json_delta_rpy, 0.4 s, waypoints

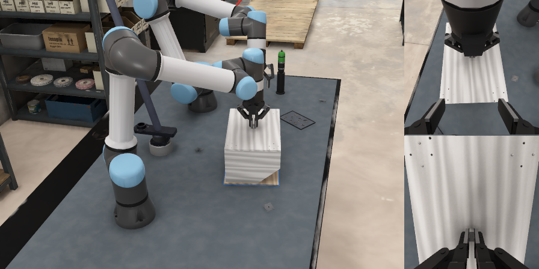R 407 2 188, 0 0 -100, -98 -18 0, 7. L 388 139 274, 7 -41 -91, -99 -14 -1, 85. Camera 736 -1582 1143, -28 80 -53, 95 29 -6

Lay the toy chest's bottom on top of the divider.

{"right": {"position": {"x": -1.5, "y": -0.6, "z": -1.5}, "rotation": {"roll": 0.0, "pitch": 0.0, "yaw": -0.3}, "grip": 0.00}}
